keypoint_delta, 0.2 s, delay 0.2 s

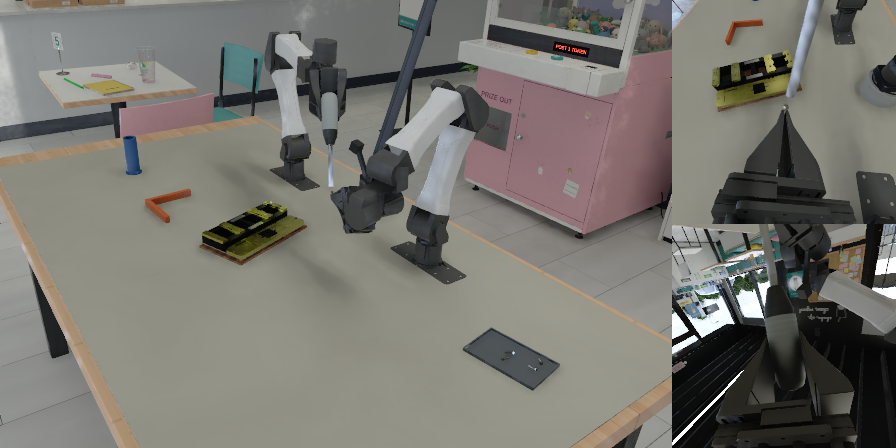R -2 414 1354, 9 3 -100, 100 0 9, 37. L 14 566 1249, -59 51 63, 80 25 54, 2. Camera 723, 1 45 89, 100 -3 0

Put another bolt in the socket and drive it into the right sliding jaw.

R500500500510501501490501499 L497499504498500498505502503
